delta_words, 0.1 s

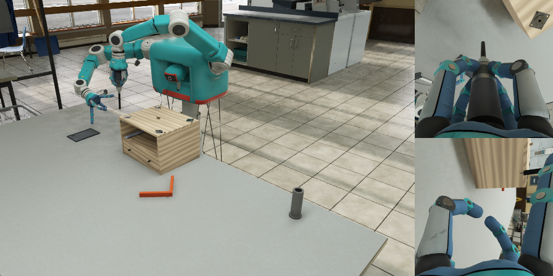R -551 672 1770, 70 40 -59, -38 -49 -78, 9, tips 0 -11 111, 90 0 114, 0 11 111, -96 0 108. L -429 499 1678, -9 99 5, 75 10 -65, 22, tips 0 15 122, 17 0 122, 0 -20 122, -19 0 122. Base. Camera 1588, 0 43 90, 100 0 0

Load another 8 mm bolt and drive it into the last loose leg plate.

R left 35 down 3 away 3 tipnear 1 ccw 7 tipleft 17 open 1t500500500i503500497m500500500r500500500 L right 5 up 19 near 22 tipnear 1 tipright 1 close 15t499477485i464501472m497534475r537501471 B500500500
